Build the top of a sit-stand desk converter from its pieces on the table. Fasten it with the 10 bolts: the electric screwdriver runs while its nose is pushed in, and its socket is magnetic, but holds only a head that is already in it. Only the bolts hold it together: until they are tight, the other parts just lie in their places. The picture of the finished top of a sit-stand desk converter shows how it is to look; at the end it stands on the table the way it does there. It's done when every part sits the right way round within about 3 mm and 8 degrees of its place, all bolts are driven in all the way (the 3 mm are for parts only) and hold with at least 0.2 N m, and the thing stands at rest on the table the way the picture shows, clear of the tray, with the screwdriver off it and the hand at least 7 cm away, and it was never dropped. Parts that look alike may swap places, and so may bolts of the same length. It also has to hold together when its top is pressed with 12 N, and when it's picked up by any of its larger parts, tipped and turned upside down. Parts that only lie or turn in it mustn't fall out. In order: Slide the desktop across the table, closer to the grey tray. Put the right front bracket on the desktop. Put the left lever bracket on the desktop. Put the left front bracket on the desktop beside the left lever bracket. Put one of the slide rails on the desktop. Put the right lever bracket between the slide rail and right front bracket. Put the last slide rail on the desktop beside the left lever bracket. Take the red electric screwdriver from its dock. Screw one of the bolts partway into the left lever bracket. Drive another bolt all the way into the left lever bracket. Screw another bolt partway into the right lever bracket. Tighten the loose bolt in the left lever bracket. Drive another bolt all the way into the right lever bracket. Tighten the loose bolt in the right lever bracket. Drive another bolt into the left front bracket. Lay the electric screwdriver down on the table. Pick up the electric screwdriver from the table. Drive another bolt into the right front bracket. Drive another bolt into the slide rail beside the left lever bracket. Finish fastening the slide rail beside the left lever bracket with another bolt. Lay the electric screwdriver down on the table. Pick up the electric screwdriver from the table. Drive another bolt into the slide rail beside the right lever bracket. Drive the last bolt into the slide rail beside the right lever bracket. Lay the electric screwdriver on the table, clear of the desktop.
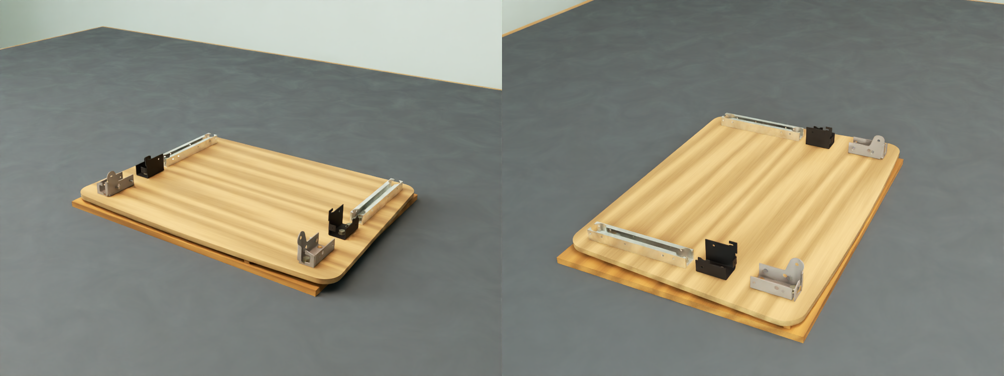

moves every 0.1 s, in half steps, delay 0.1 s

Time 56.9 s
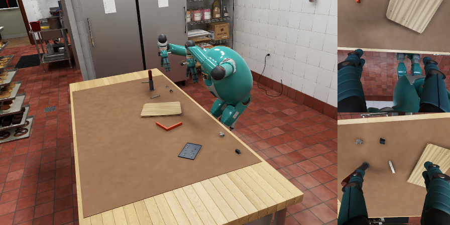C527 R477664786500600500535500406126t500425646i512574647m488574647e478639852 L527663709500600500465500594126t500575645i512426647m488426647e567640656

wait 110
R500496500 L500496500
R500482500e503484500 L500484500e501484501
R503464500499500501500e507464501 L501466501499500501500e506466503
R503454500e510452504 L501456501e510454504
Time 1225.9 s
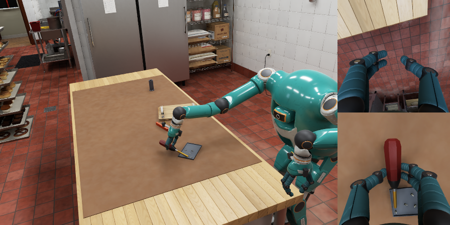C527 R484716571473595517547498588024t500479645i512520646m488520646e563669600 L611695449500600500600500507029t500524645i512478646m488477646e684626437

R499498496507500496500
hold
hold
hold
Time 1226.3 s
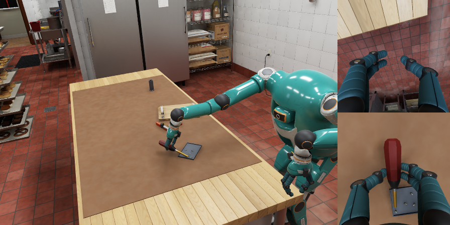C527 R484716570475595520547494588024t500479645i512520646m488520646e563664597 L611695449500600500600500507029t500524645i512478646m488477646e684626437

hold
hold
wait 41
R506498497
R510500496
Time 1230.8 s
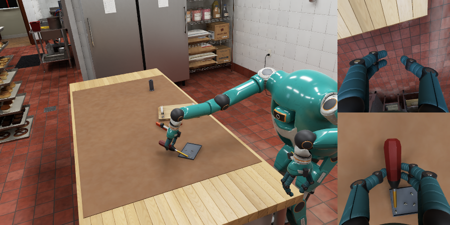C527 R484716570475595520547494588024t500479645i512520646m488520646e563665597 L611695449500600500600500507029t500524645i512478646m488477646e684626437

R510502496
R510500496
R511498494
R510498496
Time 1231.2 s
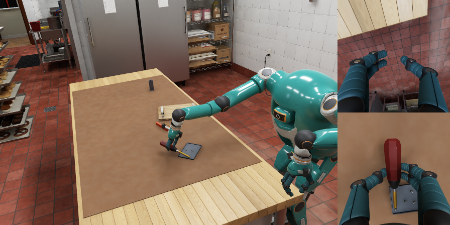C527 R486716569474595520547494588024t500479645i512520646m488520646e564668598 L611695449500600500600500507029t500524645i512478646m488477646e684626437

R508498497
R506498497
R506500497
R506500497
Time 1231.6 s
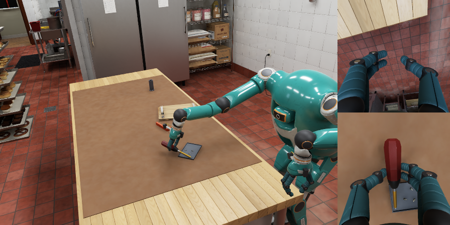C527 R488716568475595520547494588024t500479645i512520646m488520646e564670598 L611695449500600500600500507029t500524645i512478646m488477646e684626437

R506498497
R504498499
R504498499
hold
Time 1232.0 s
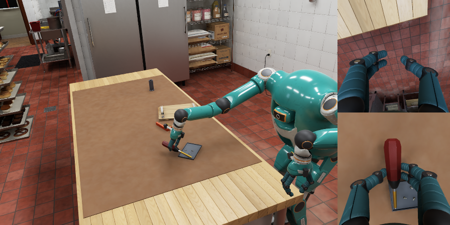C527 R489716568475595520547494588024t500479645i512520646m488520646e564671599 L611695449500600500600500507029t500524645i512478646m488477646e684626437

R503498497
hold
R504498499
hold
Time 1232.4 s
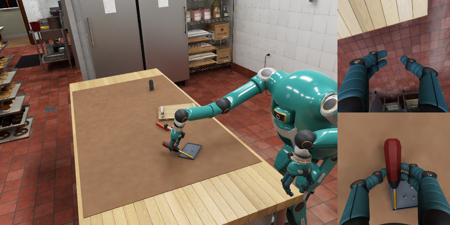C527 R489716568475595520547494588024t500479645i512520646m488520646e565672599 L611695449500600500600500507029t500524645i512478646m488477646e684626437

R503498500
hold
R504498499
hold
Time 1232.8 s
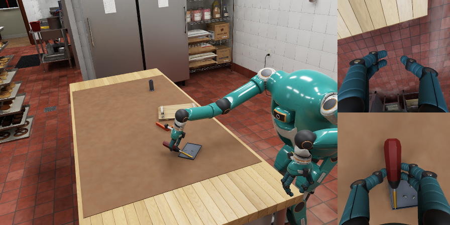C527 R490716568475595520547494588024t500479645i512520646m488520646e565672599 L611695449500600500600500507029t500524645i512478646m488477646e684626437

R503500497
R503500497
R506500497
R500498500
R500500500
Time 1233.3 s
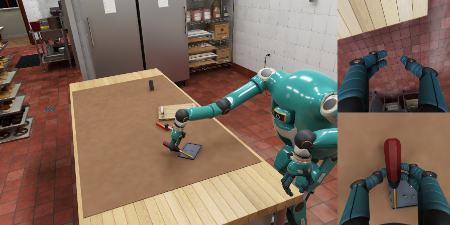C527 R490716568474595520547494588024t500479645i512521646m488520646e565672599 L611695449500600500600500507029t500524645i512478646m488477646e684626437

hold
hold
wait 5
R499500499
R494500500
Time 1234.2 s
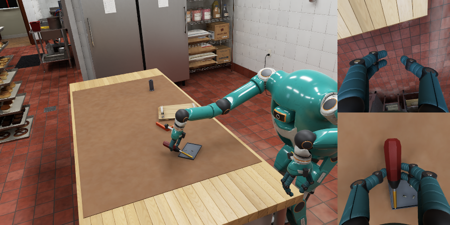C527 R490716568475595520547494588024t500479645i512521646m488520646e565672599 L611695449500600500600500507029t500524645i512478646m488477646e684626437

R492498503
R489498506
R486498506
R484498507
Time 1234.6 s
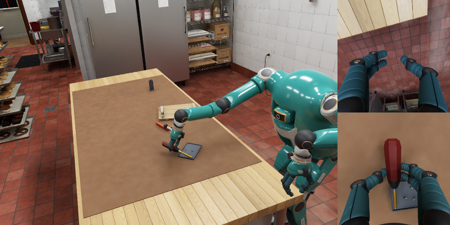C527 R488716568475595520547494588024t500479645i512520646m488520646e564669598 L611695449500600500600500507029t500524645i512478646m488477646e684626437

R489498506
hold
hold
hold
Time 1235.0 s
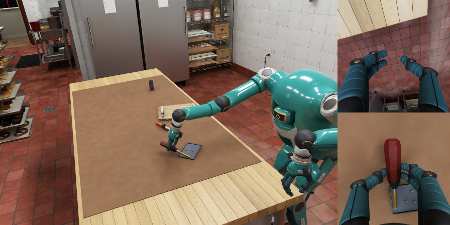C527 R486716569475595520547494588024t500479645i512521646m488520646e564668598 L611695449500600500600500507029t500524645i512478646m488477646e684626437

hold
hold
hold
hold
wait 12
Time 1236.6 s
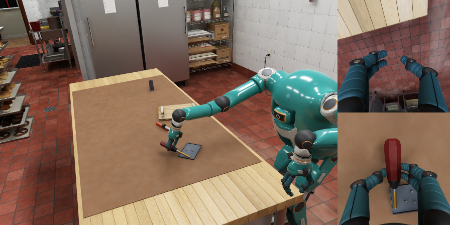C527 R486716569475595520547494588024t500479645i512521646m488520646e564668598 L611695449500600500600500507029t500524645i512478646m488477646e684626437

hold
hold
hold
hold
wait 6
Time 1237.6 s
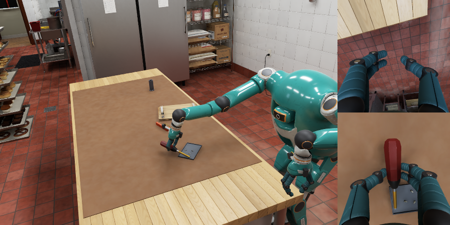C527 R486716569475595520547494588024t500479645i512520646m488520646e564668598 L611695449500600500600500507029t500524645i512478646m488477646e684626437

hold
hold
hold
hold
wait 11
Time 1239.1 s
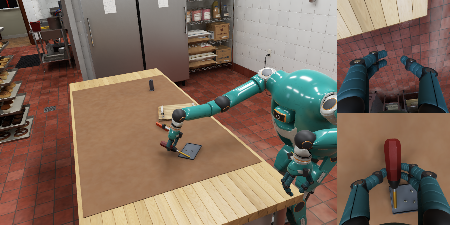C527 R486716569475595520547494588024t500479645i512520646m488520646e564668598 L611695449500600500600500507029t500524645i512478646m488477646e684626437

hold
R500496500
R500476500
R500452503501500501500
R502432518503498503500
R502426541504494507500
